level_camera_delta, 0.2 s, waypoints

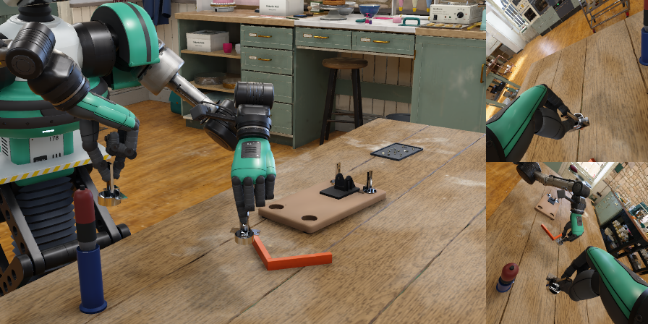R -202 318 943, 0 100 0, 84 0 54, 0, tips 15 38 124, 17 52 125, 7 45 65, -10 42 58, -21 41 53. L -2 452 1085, 1 100 0, 7 0 100, 0, tips 15 -38 124, 17 -51 125, 7 -44 66, -10 -42 58, -22 -41 53. Base. Camera 594, 0 31 95, 100 1 0

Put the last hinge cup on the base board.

R500499502500500500500t501503499i501495498m500500500r500500501l500500500 L500499503500501499501t501495498i501504498m500500501r500500500l500500501 B448598495
